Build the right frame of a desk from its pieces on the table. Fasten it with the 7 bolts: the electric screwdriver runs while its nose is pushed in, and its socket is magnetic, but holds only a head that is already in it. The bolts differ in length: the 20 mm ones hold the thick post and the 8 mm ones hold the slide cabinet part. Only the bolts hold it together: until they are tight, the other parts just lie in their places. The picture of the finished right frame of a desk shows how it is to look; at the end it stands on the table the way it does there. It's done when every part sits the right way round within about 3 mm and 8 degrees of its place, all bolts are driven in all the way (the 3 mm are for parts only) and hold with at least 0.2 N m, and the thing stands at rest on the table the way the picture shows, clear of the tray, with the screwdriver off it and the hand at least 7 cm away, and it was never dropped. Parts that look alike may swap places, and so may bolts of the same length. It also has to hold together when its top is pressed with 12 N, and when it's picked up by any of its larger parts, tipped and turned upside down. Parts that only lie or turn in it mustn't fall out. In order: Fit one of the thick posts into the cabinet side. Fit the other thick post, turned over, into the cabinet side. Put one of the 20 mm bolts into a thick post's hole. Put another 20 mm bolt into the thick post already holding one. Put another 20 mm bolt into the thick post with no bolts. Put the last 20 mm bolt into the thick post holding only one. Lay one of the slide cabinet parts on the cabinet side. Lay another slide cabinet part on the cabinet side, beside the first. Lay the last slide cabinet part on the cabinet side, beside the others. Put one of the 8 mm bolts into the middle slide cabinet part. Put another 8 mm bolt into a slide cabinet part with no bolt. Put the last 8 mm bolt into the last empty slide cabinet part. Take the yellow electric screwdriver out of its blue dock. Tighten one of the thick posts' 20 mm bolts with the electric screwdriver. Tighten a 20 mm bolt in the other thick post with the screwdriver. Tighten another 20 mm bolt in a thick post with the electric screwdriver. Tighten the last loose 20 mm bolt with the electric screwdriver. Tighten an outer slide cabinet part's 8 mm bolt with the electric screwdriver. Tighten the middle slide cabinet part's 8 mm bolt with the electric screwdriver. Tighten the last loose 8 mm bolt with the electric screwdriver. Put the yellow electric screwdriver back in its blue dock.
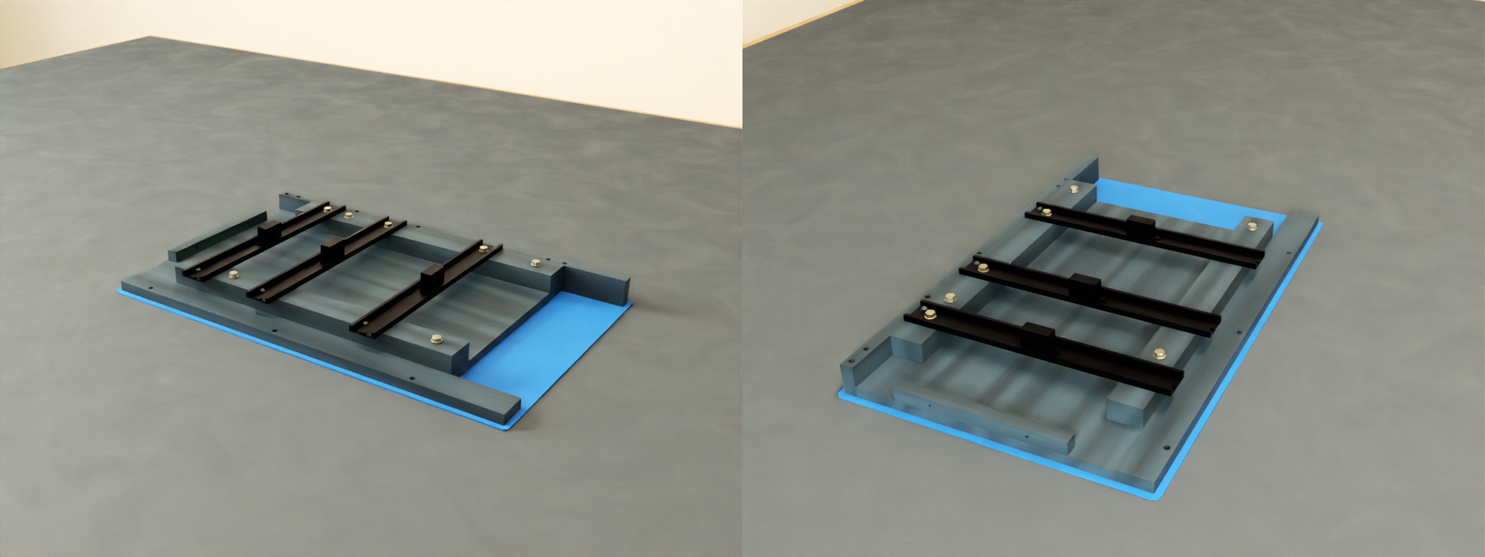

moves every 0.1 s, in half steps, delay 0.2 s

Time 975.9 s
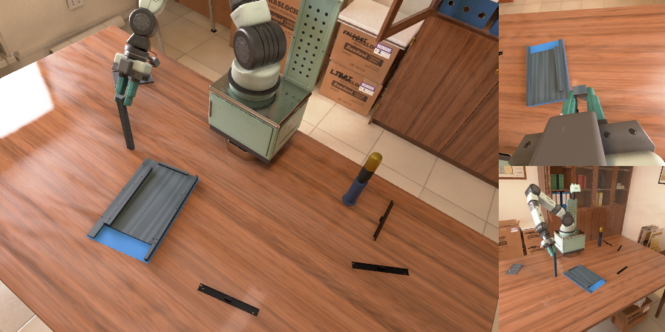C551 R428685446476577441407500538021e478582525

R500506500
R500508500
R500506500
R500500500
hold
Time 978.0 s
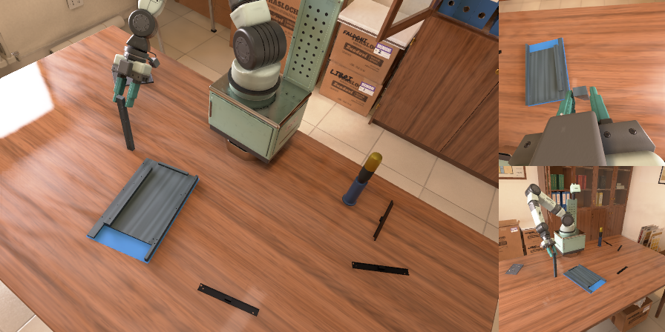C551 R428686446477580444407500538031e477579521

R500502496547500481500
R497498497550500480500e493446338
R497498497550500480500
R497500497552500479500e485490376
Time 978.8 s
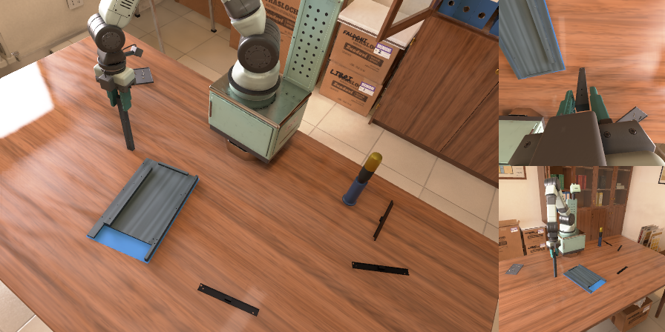C551 R427686445504600508407501537031e470566467

R499502497554500480500
R499502497552500479500
R499502497552500479500
R499502497551500478500
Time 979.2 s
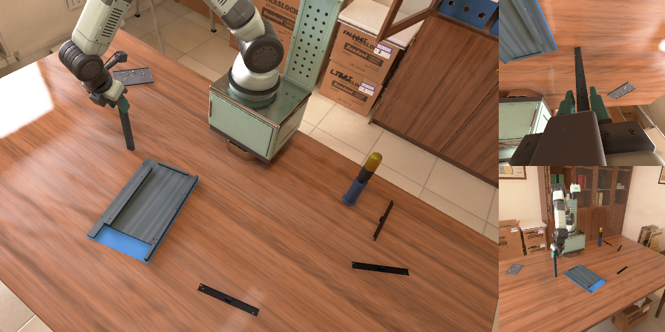C551 R427686444518587545407500538031e462576450

R499502497542500483500
R501502498529500488469
R500502500518498493500
R500502500
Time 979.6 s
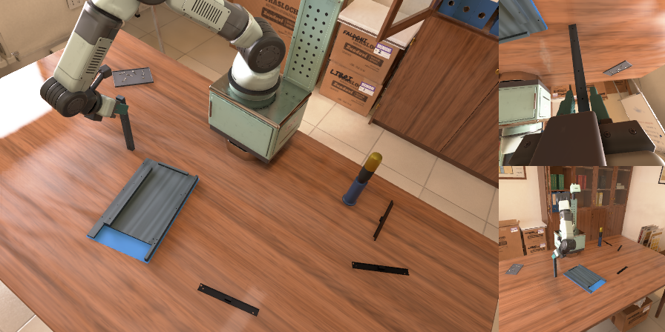C551 R427686444528567568408500538031e456588438

hold
hold
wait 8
R501500503498500499500
R502498505493500501500
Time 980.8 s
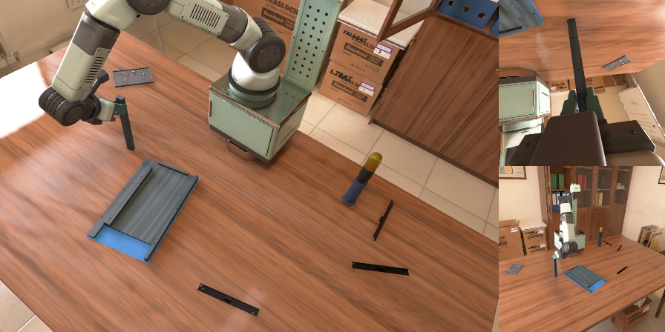C551 R427687444528564571407500537021e455590436

R504496510487502505500e506472531
R506496516476502510500
R508498521466500514500
R511506526458500517500
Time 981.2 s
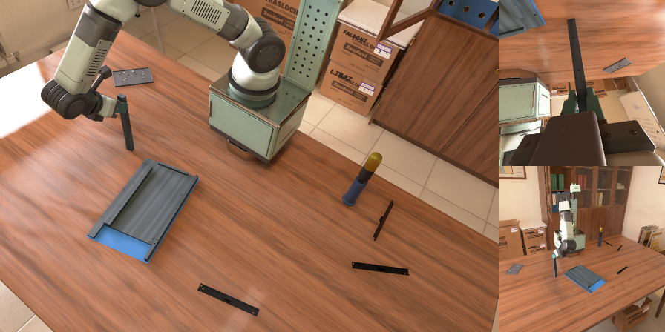C551 R428686446526572564407500538021e457585442

R511514531455500518500
R513524531453500519500
R512532529453500519500
R512540527454500517500
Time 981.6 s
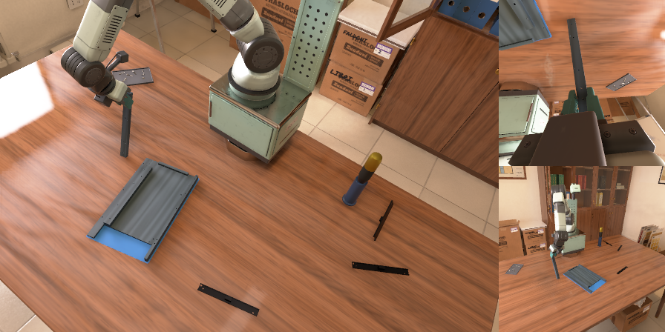C551 R430689452515591538407500538021e464572457

R511544526454500517500
R510552528453500519500
R509558525453500519500
R508564521453500519500
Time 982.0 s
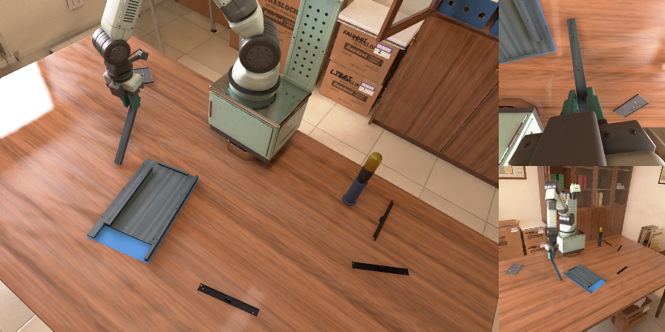C551 R433699458503600506407500538021e466569472

R507570520453500519500
R504572515453500519500
R505576513453500519500
R504580510455500520500
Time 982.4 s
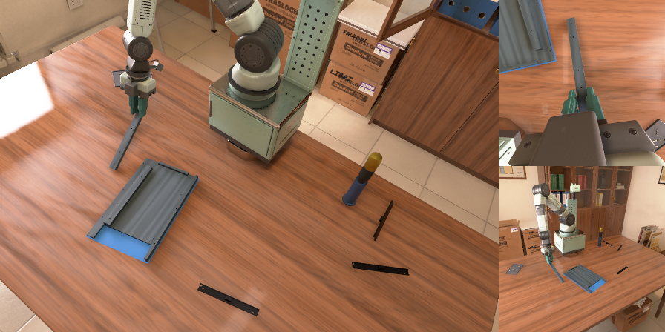C551 R434713462490596473407501537021e460580499

R503578508457500519500
R502566505466500514500
R501550503474502511500
R501532503484502506500
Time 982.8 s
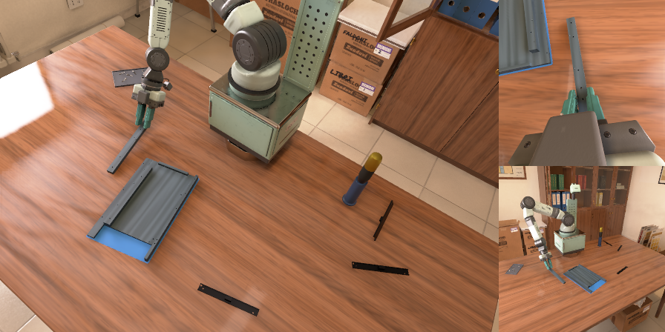C551 R435728463478581446407500537021e463610533

R502516501
hold
hold
hold
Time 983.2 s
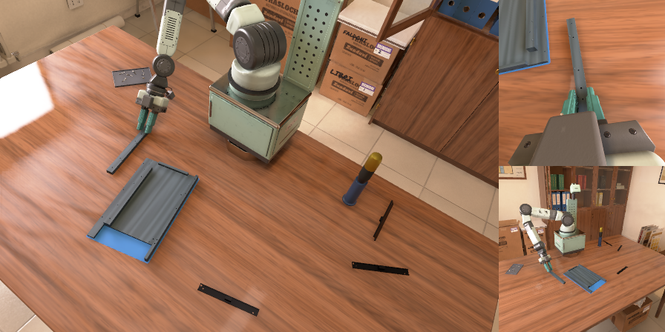C551 R435732463476576440407500538021e468620541

R499508502
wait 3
R499508502500500500515
hold
R499508502503500499507
hold
R500500500
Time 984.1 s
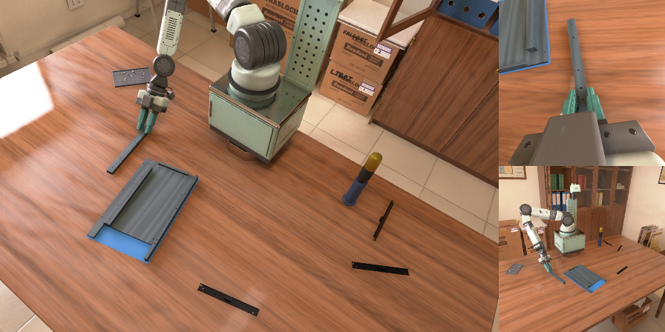C551 R435732464475576440407500538034e468621542

R501498498500500500500
hold
R500500500
R500500500500500500505
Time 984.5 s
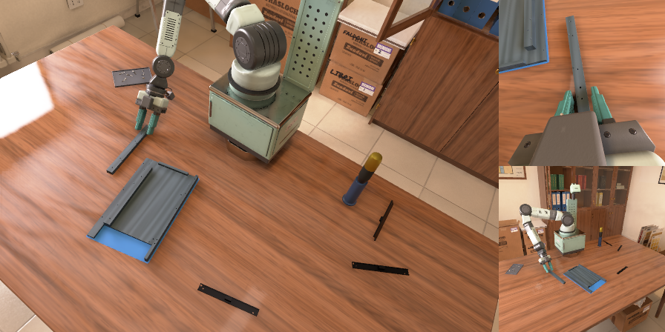C551 R435732464476577440407500538028e468620541

hold
R500500500500500500503
hold
hold
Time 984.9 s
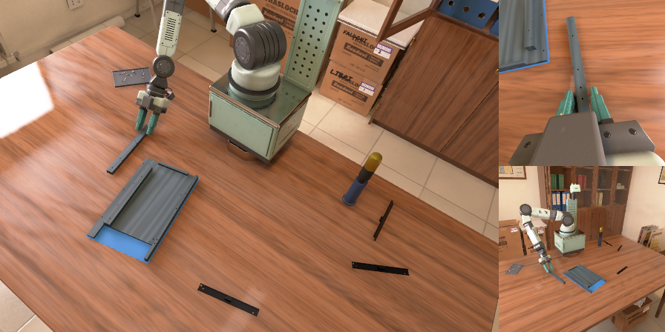C551 R435732464476577440407500538034e468620541

R500494500
R500486500
R497478497505500498500
R493472491510500496503
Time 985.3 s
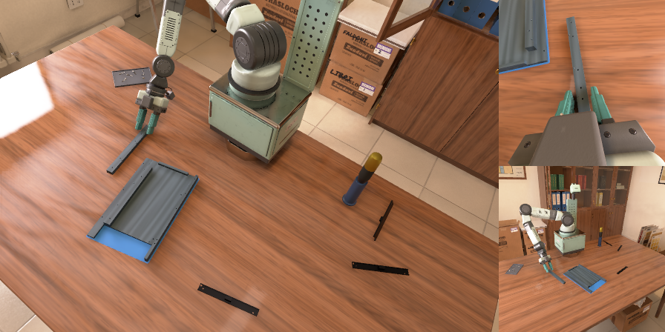C551 R435731463476577440407500538034e468619541

R489474480524500490500
R484478471535500484506
R478482465545498482500
R479488463546500483500
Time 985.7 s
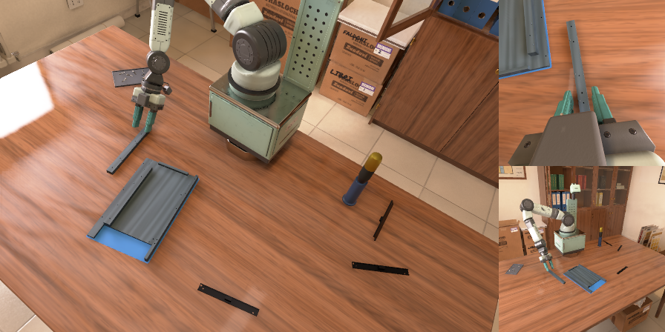C551 R433726460481586453407500538040e456601520

R477488462546500483503
R476486459547500481500
R478486465542500483500
R486490472531500487500
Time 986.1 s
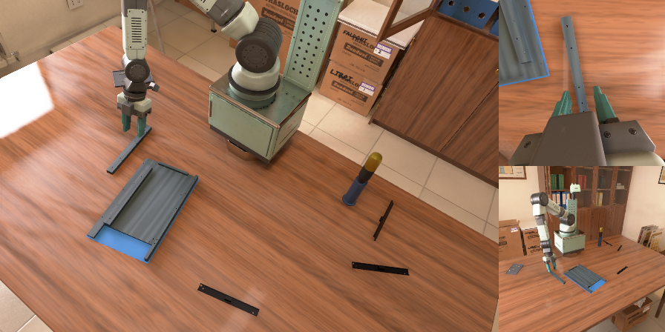C551 R428723452494598484407500538043e449587476

R491494485520500493500
hold
R499500497503500499500
hold
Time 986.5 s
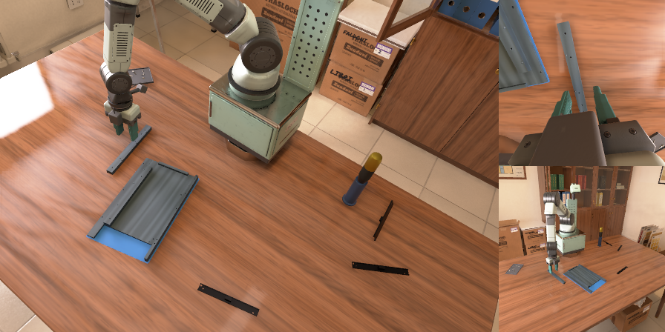C551 R426722448499600500407500537043e451586459

hold
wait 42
R500500500500500500503
R501506498
R502514494500500500492
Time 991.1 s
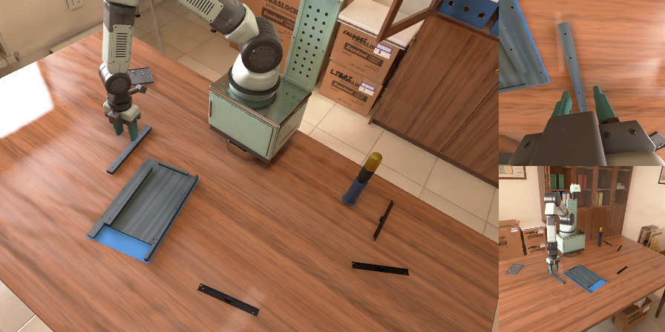C551 R426722448500600500407500537044e451586459

R507526490
R507536488500500500492
R507538488
R506532492
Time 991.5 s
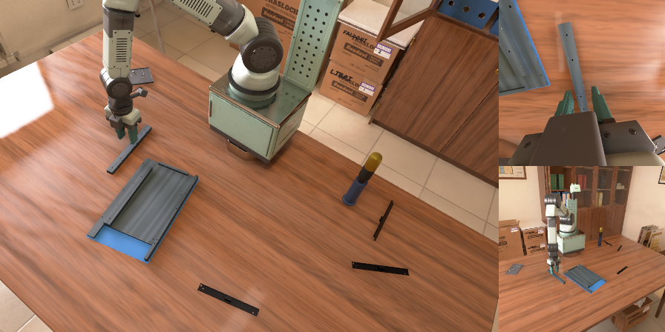C551 R427727446500600500407500537034e448590456

R502522494
R501516498
R498510499
hold
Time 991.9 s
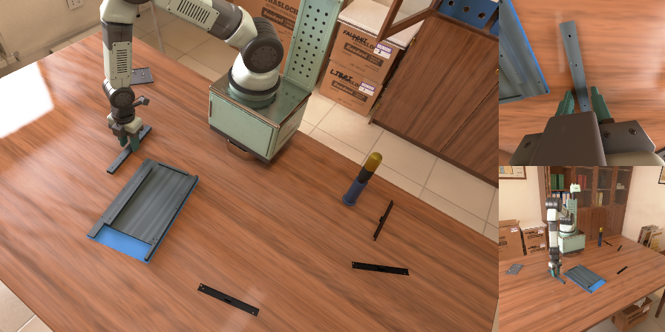C551 R428732445500600500407500537034e446594453

R500502500
R500502500500500500466
hold
R500500500
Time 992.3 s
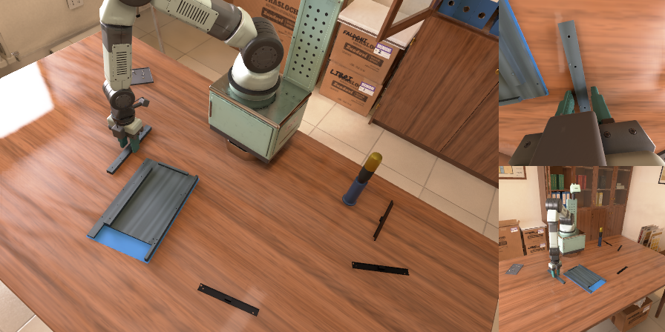C551 R428733445500600500407500537034e446595453

hold
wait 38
R500498500
R500494500
R501486498
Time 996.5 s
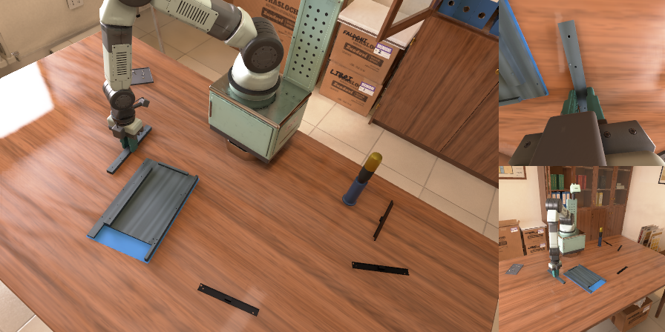C551 R428733445500600500407500537020e446595453

R505472493
R511458485
R521450470
R532444455500498500500
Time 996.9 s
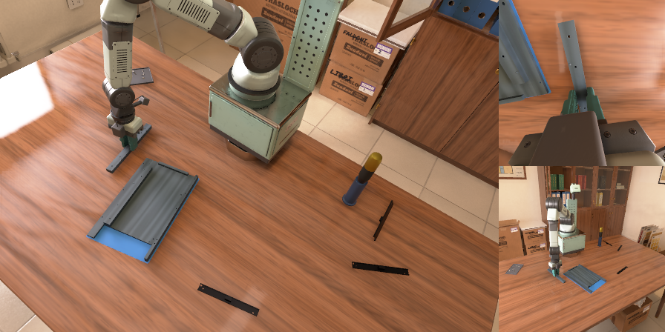C551 R428729444500600500407500538020e449590453

R543452440
R550462428
R556474420
R559480417
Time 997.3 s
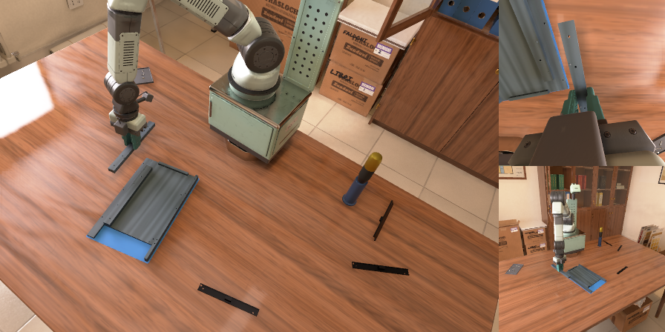C551 R436718433500600500407500537020e458581445

R561484413
R560490415
R560496415501498498500
R562500416
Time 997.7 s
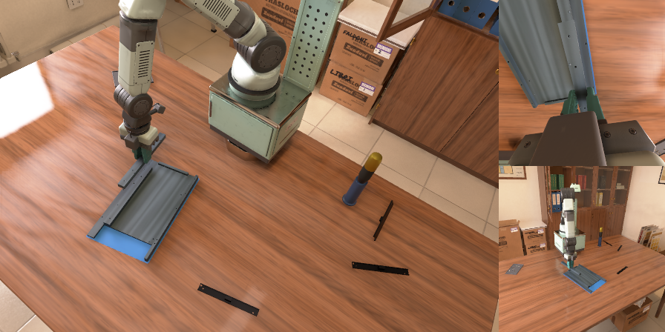C551 R448714416500600500407500537020e469578432

R559506418
R555514421
R549526432
R541536439
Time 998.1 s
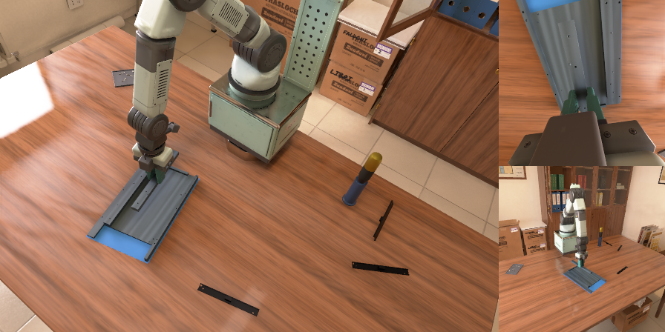C551 R460715398500600500407500536020e478580419

R528540460
R516540477
R507532490497498501500
R502522496
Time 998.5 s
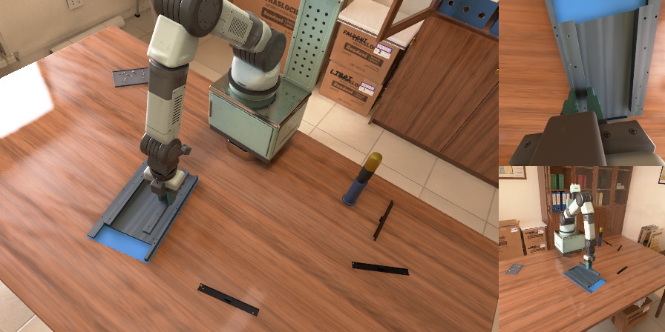C551 R468722387500600501407500536020e481587409

R500510500
hold
R500500500
hold
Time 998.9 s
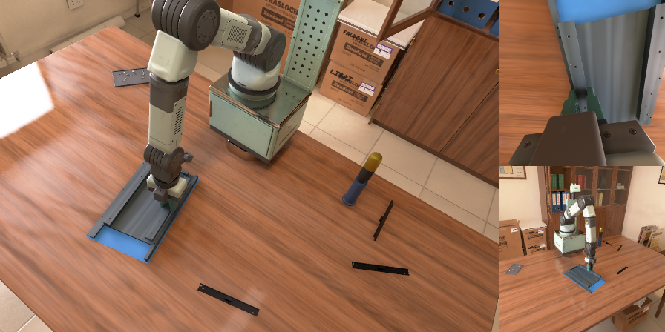C551 R469726386500600499406500535020e481590408

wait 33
R500504500
R500508500
R500512500
R500512500
R501512498
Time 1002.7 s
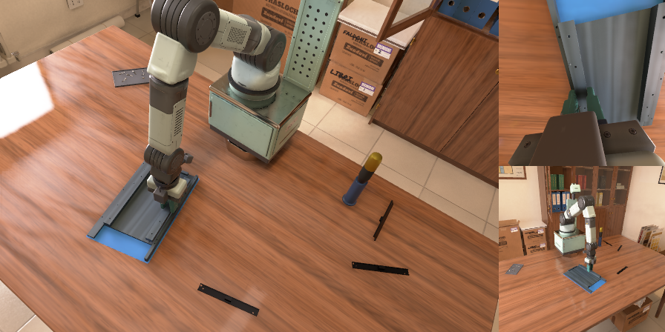C551 R469728386500600500406500535020e480591407

R501510498
R503508499
hold
R500504500
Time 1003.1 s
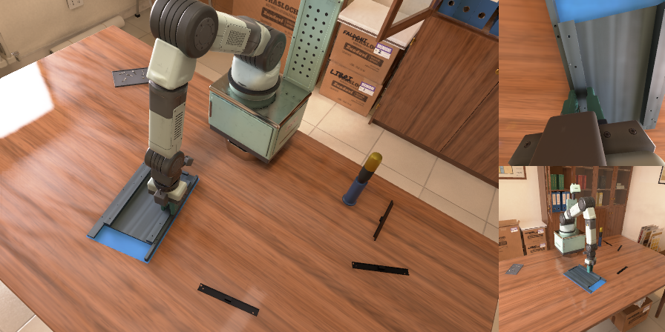C551 R469730386500600499406500535020e480593406

hold
hold
hold
hold
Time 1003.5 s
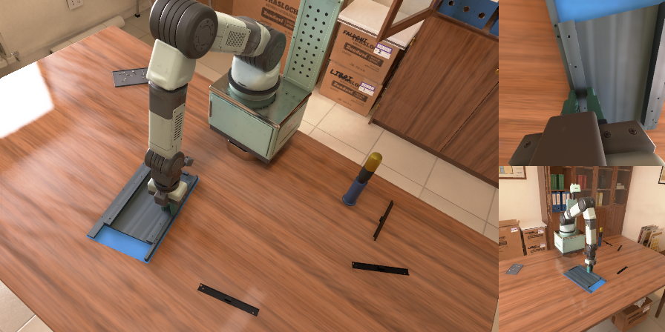C551 R469730386500600500406500535020e480593406

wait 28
R500504500
R500506500
R500508500
hold
hold
hold
hold
hold
hold
hold
R500508500500500500515
hold
hold
hold
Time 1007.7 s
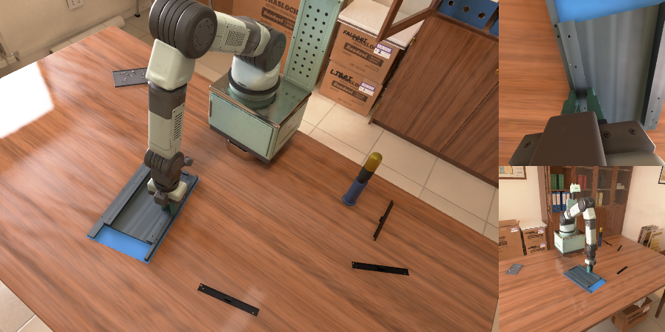C551 R469730386501600500406501535024e479593406

R504508500499500502489
R504508500
hold
hold
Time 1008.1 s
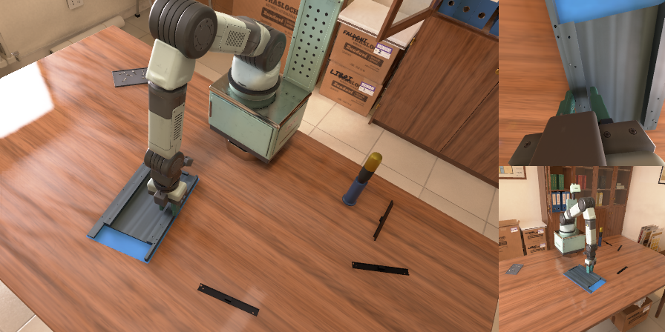C551 R469730386500600499406501535024e480593406

hold
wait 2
R497508503500500500504
hold
R497504503
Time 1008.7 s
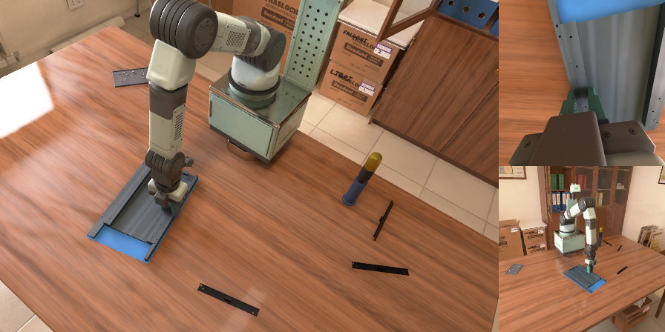C551 R469730386501600499406501535024e480593406

R502498501501500503503
R502484501
R500468500499500502509
R498456499
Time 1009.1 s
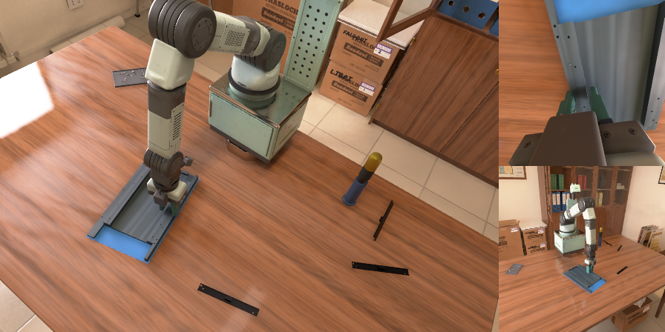C551 R469730386500600500406500535031e481592406

R500452500500500500504
R500462500
R500474500
R500488500
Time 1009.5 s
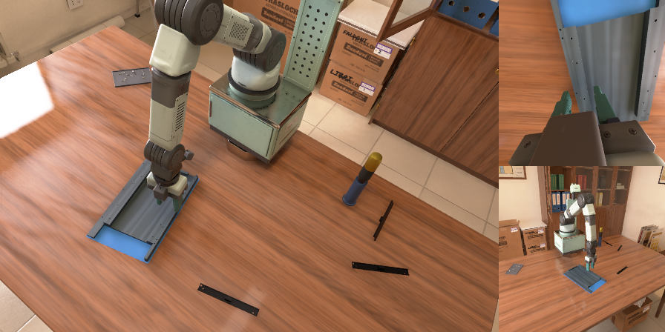C551 R469721386500600499406500535044e483585410

hold
hold
hold
hold
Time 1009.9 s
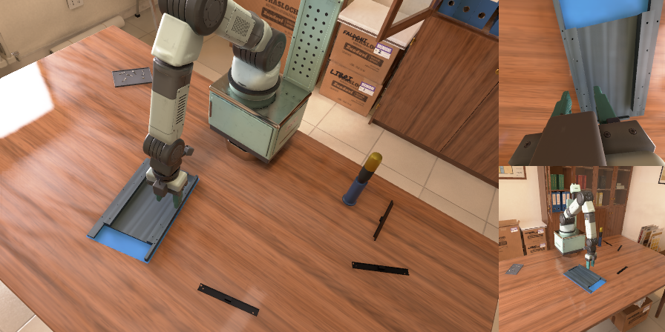C551 R469718386500600500407500535044e484583411

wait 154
R499496502
R497486507
R493474517
R487460531500502500500
R478452547500504500503
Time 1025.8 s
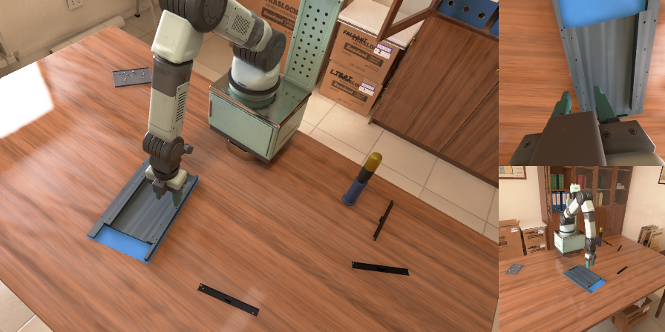C551 R468716388500600500407500536044e484581414

R469450563
R464456574501502498496
R463464582501504498500
R461470588500504500491
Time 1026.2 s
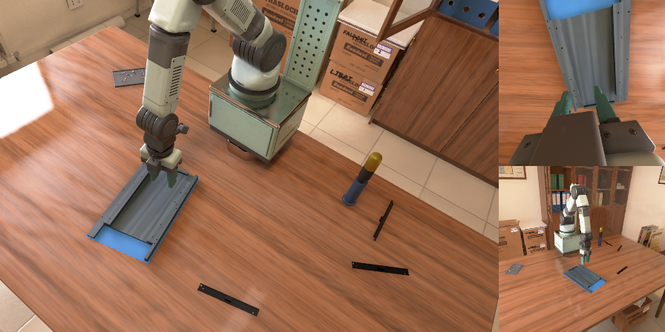C551 R462706400500600499407500537047e482572426

R460476589
R459482591502502501500
R458484593502504501500
R457486595500504500497
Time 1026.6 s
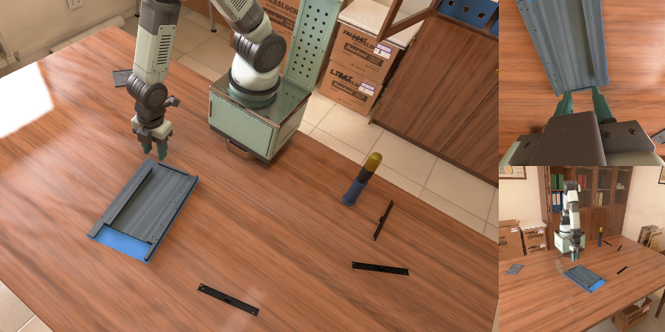C551 R454700419500600499408500539038e478567441

R457490595500502500507
R459494591502502501500
R456494592502504501500
R456496592500504500497e485500555
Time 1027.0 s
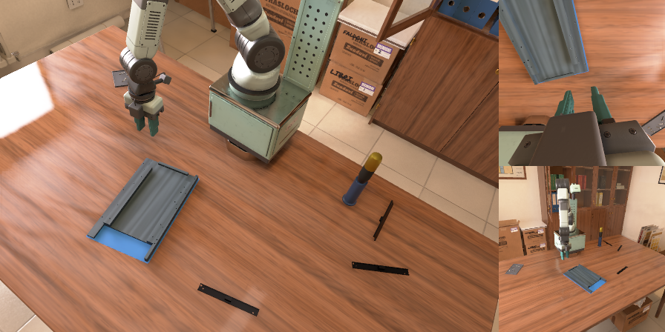C551 R445698439500600500409500541035e474565455

R456498592
R460498589500502500495
R460500589499504502500
R459502591497504503500
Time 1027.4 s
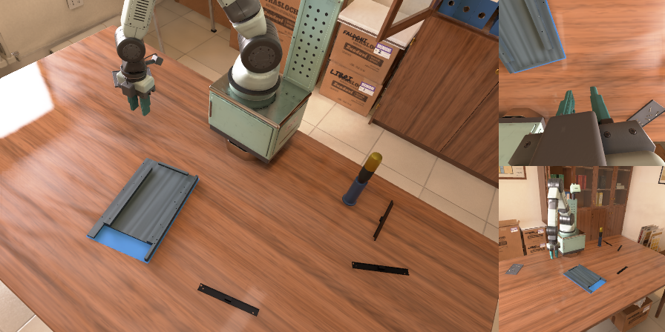C551 R436697458500600499410500543030e471565467

R460504589492502503500
R461506588489502506500
R459508591485504509500
R456510592482504512496
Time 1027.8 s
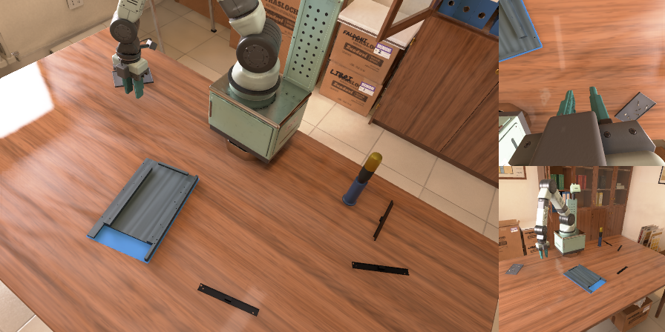C551 R428698477498600494411501545030e468568484

R457512590480502511500
R456516592478502510495
R458518593477502512505
R458520593477504514500
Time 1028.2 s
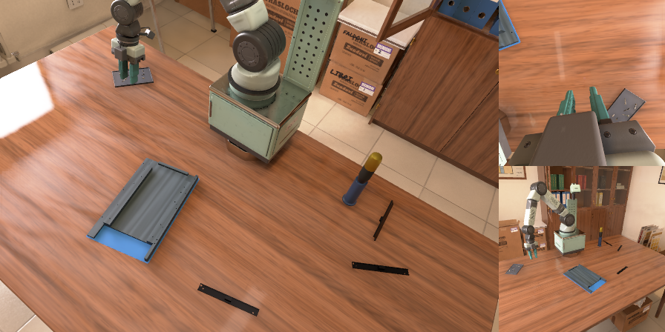C551 R419701496490598480412501547025e470576509

R459524591477504514500
R460530583474504515500
R462538579471504516500
R466546575471504518503
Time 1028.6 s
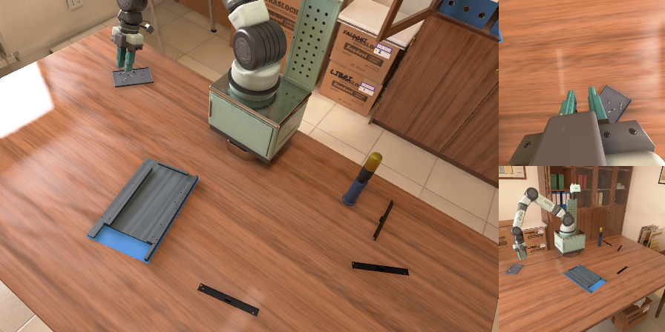C551 R410706515480591464413500549025e476592533

R472554562471504518500
R480558548473504517496
R485552530477502514500
R490542518485502511500
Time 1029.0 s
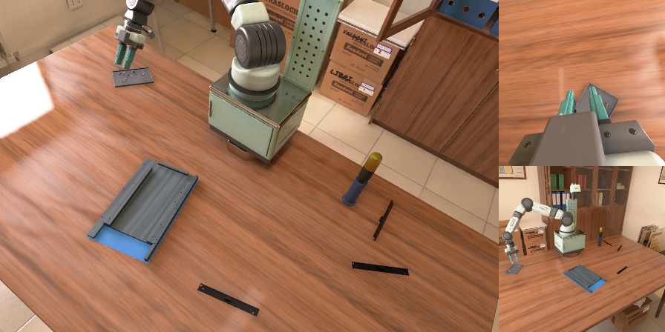C551 R404717529469578446414500551028e482616550

R497530507491502505506
R499516502497500503500
R500506500
hold
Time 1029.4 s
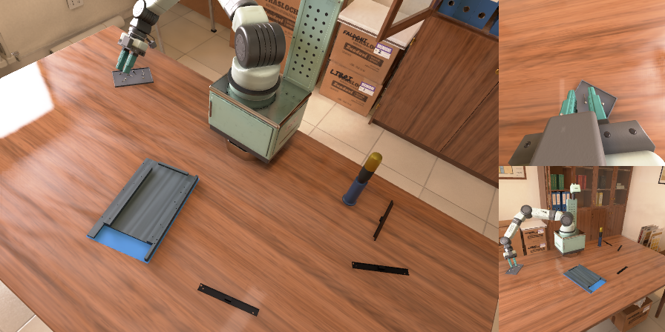C551 R403723531465572440414500551024e484628553

hold
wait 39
R500500500500500500490
R500504500
R500508500
